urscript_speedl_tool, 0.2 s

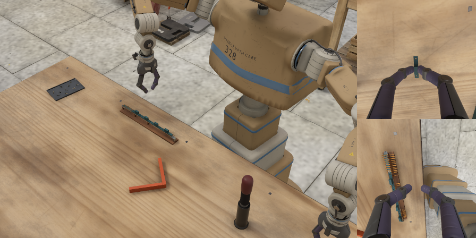R -137 1067 1377, 0 100 2, 76 -1 65, 18, tips 0 -18 146, 0 17 147. L 421 1118 663, 0 100 0, 67 0 -74, 3, tips 0 9 146, 0 -11 146. Base. Camera 1178, -1 67 74, 100 1 0

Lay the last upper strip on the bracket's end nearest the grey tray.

speedl(in_tool([0.000, 0.000, 0.000, 0.00, 0.00, 0.00]), a=5) # right
rq_move(217) # right
set_thumb([0.000, 0.000, 0.000]) # right
set_index([0.000, 0.000, 0.000]) # right
speedl(in_tool([0.027, -0.156, -0.051, 0.03, 0.02, 0.38]), a=5) # left
rq_move(255) # left
set_thumb([0.000, 0.000, 0.000]) # left
set_index([0.000, 0.000, 0.000]) # left
set_base([0.000, 0.000, 0.00])
